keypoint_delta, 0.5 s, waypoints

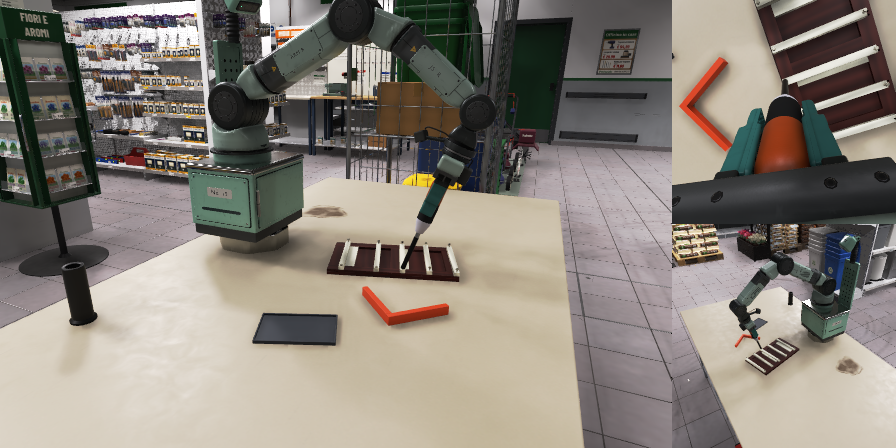R 207 275 936, -38 92 7, 29 4 95, 36. Camera 450, 0 32 95, 100 0 0

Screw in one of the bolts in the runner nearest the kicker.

R496476501530508530510505464
